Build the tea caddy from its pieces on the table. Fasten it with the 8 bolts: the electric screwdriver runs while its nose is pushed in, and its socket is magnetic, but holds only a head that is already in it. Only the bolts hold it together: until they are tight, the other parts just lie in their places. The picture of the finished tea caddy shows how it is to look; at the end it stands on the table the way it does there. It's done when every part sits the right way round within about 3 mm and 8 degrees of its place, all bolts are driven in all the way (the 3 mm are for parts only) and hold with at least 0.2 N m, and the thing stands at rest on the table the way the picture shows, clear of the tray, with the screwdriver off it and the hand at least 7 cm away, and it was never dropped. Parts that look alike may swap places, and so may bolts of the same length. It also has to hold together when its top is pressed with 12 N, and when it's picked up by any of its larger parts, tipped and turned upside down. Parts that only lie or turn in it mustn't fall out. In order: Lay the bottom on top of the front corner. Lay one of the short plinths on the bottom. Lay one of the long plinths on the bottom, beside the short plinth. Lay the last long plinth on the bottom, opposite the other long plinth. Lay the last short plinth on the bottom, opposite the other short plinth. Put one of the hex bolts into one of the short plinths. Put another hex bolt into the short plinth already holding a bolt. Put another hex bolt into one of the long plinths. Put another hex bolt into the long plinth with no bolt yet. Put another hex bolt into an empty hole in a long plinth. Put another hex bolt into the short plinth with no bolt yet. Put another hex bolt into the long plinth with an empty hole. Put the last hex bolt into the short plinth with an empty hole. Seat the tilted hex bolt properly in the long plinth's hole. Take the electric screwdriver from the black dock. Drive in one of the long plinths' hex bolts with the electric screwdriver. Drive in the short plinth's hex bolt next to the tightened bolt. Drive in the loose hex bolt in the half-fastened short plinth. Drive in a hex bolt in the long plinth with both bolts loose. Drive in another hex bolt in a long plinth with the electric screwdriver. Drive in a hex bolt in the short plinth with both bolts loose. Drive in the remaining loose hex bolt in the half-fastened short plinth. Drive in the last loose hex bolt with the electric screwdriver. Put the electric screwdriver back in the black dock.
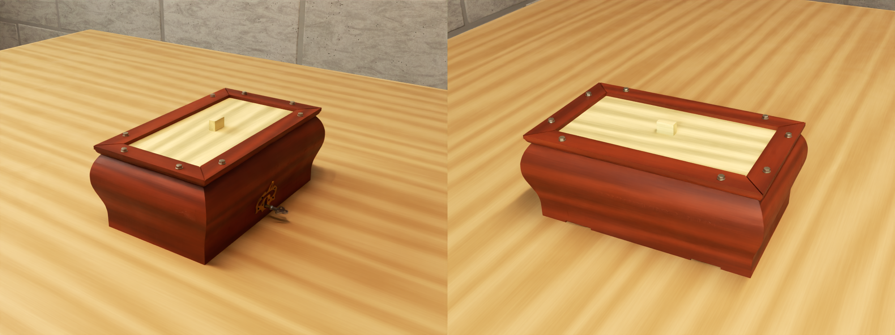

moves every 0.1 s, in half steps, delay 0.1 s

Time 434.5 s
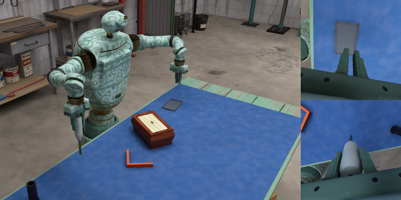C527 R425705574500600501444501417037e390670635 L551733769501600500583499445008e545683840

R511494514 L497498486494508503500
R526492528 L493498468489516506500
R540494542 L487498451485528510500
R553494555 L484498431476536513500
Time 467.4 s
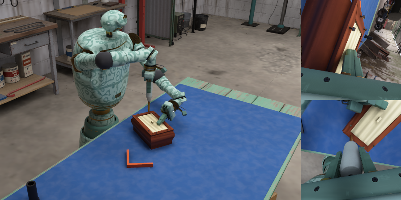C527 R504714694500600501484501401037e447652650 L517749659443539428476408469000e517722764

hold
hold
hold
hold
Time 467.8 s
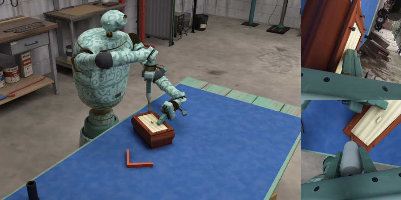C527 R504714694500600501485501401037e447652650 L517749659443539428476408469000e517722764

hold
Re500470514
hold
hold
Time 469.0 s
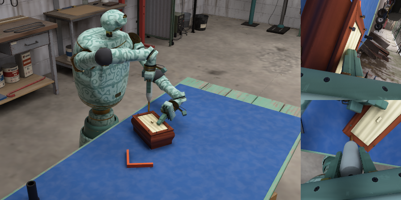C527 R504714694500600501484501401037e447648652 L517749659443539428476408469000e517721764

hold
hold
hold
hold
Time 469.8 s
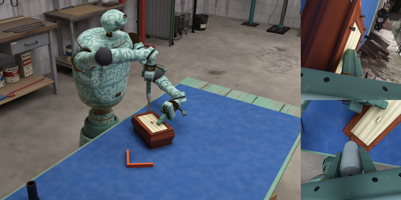C527 R504714694500600501484501401037e447648652 L517749659443539428476408469000e517721764

hold
hold
hold
R499498499497496500500
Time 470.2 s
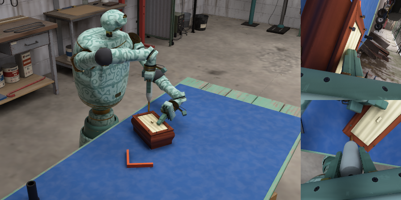C527 R504714694500600501484501401037e447648652 L517749659443539428476408469000e517721764

R499488499497492500500
R496472496499490501500
R491450494499490501500
R480448489497484500500
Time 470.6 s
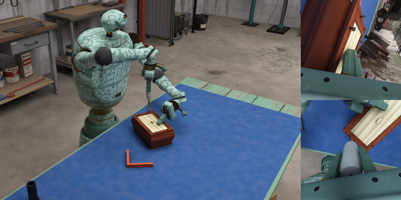C527 R504712694500600501489501401037e446647652 L517749659443539428476408469000e517721764

R469460483499476499500
R457482475500468500500
R449500472500460500500
R456516476500464500500
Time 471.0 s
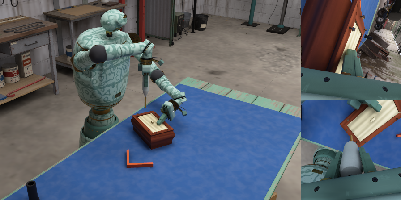C527 R498703690500600499506499400037e439645649 L517749659443539428476408469000e517721764

R469524483500474500500
R483522492499486501500
R493516499
hold
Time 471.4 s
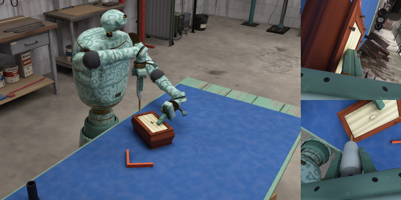C527 R491708687501600499527499404037e433650644 L517749659443539428476408468000e517721764

hold
R500498500
hold
hold
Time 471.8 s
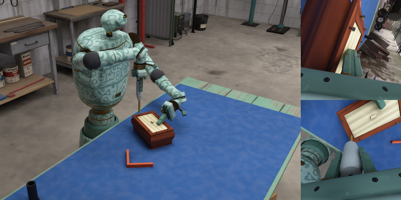C527 R490709687500600499527499404037e433650643 L517749659443539428476408469000e517721764

hold
hold
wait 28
R497498500
R494500500
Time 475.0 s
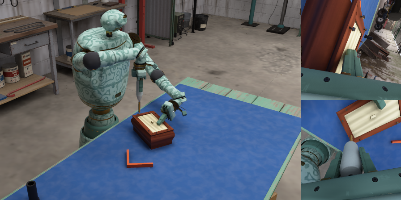C527 R490709687500600499527499404037e433651643 L517749659443539428476408469000e517721764

R492502500
R492504500
R494502500
R497502500
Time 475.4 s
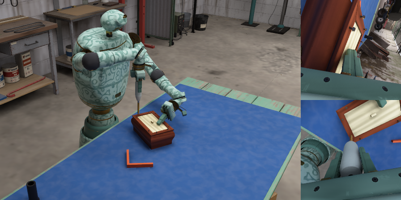C527 R489710687501600499527499404037e432651643 L517749659443539428476408469000e517721764

R500502500
R500502500
R500502500
hold
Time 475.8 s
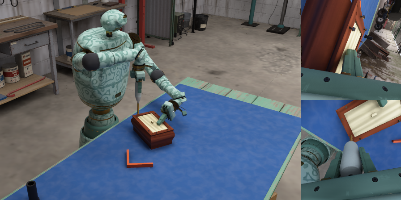C527 R489711687500600499527499404037e432652643 L517749659443539428476408469000e517721764

R500500497
R500502497
hold
R501502499500498500500
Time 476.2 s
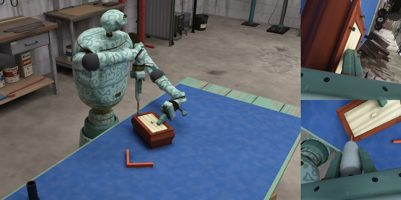C527 R489711686500600499527499404037e432652642 L517749659443539428476408469000e517721764

R501504499
R500508500
R500510500
R500510500
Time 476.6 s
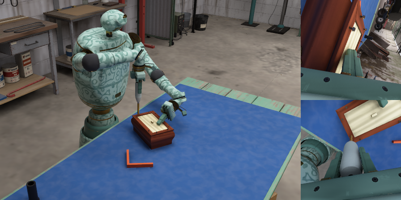C527 R489712686500600499527499404037e432652642 L517749659443539428476408469000e517721764

R501510499
R500510497
hold
hold
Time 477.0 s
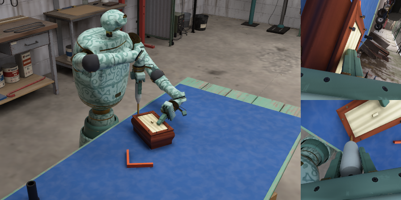C527 R489713686500600500527500404037e432653642 L517749659443539428476408469000e517721764

hold
hold
hold
hold
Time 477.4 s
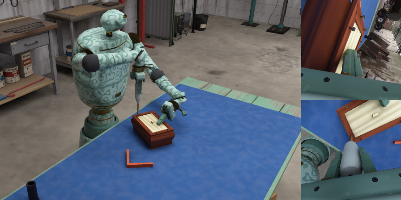C527 R489713686500600500527500404037e432653642 L517749659443539428476408469000e517721764

hold
hold
hold
hold
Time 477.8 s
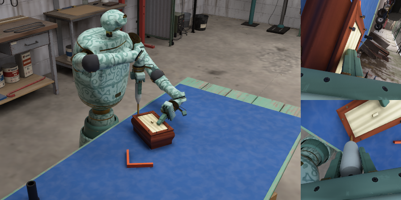C527 R489713686500600500527500404037e432653642 L517749659443539428476408469000e517721764

hold
hold
R500506497
hold
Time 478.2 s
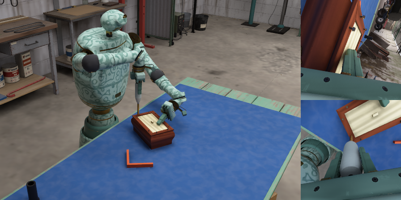C527 R489713686500600500527500404037e432653642 L517749659443539428476408469000e517721764

hold
R500506497
hold
hold
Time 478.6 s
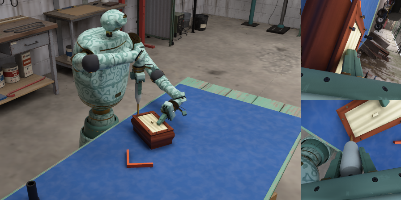C527 R489713686500600500527500404037e432653642 L517749659443539428476408469000e517721764

R500506497
hold
hold
R501506499
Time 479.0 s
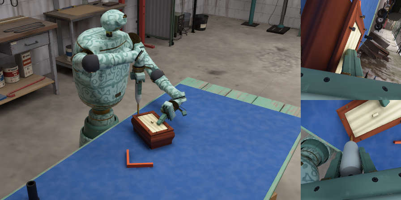C527 R489713686500600500527500404037e432653642 L517749659443539428476408469000e517721764

hold
R500506497
hold
R500506497
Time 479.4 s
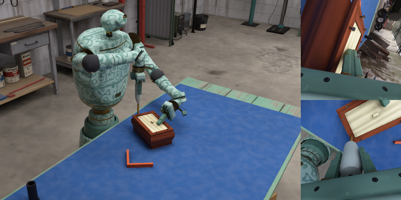C527 R489713686500600500527500404037e432653642 L517749659443539428476408469000e517721764

hold
hold
R500506497
hold
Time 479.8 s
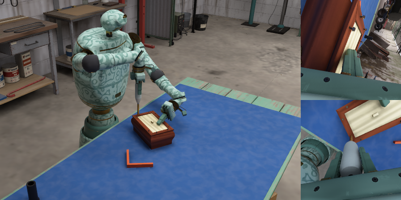C527 R489713686500600500527500404037e432653642 L517749659443539428476408469000e517721764

hold
R500506497
hold
hold
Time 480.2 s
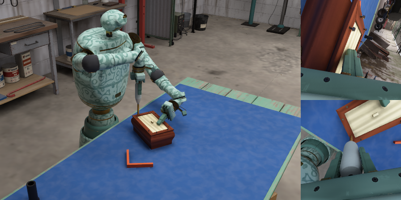C527 R489713686500600500527500404037e432654642 L517749659443539428476408469000e517721764

R500506497
hold
hold
R501506499
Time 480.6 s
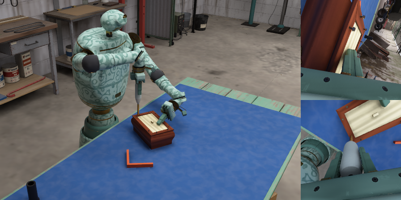C527 R489714686500600500527500404037e432654642 L517749659443539428476408469000e517721764

hold
R500506497
R500506497
hold
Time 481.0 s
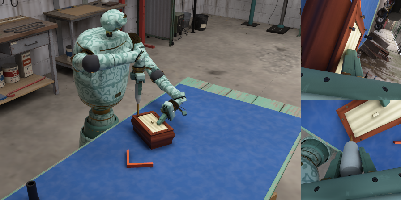C527 R489714686500600500527500404037e432654642 L517749659443539428476408469000e517721764

hold
R500506497
hold
hold
